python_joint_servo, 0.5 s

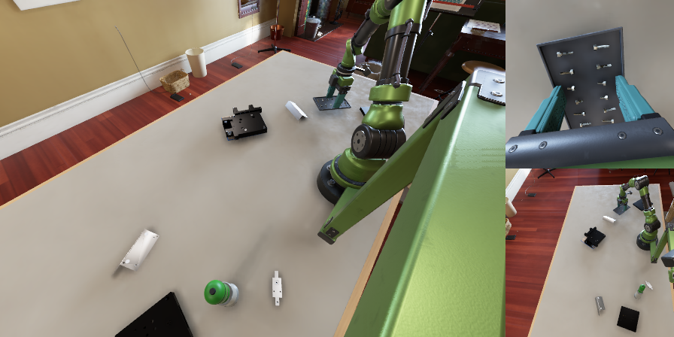R joints 51 31 -9 103 -8 54 -125, 226 -362 56, 0 -1 -100, -74 67 -1, 72. Camera 28 444 537, 38 -45 -81, -76 -65 0
arm.servo_j([0.883, 0.542, -0.163, 1.797, -0.135, 0.946, -2.183])
arm.gripper.move(0.072)

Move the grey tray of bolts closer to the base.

arm.servo_j([0.716, 0.341, -0.158, 2.001, -0.167, 0.935, -1.967])
arm.gripper.move(0.094)
